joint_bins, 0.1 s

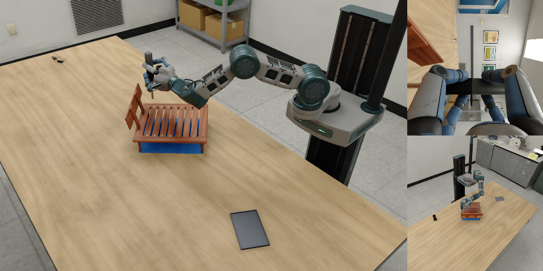R joints -11 50 62 75 61 -28 85, 523 -560 1018, 0 -100 0, -70 0 71, 42, tips 0 -31 156, 30 0 156, 0 31 156, -30 0 156. Torso joints 576. Base. Camera 1289 658 1746, -52 -60 -61, -75 66 0

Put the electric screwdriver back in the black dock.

137 127 128 125 121 126 122 44 128 128 128 128 128 128 128 128 128 128 128 128 128 128 128 128
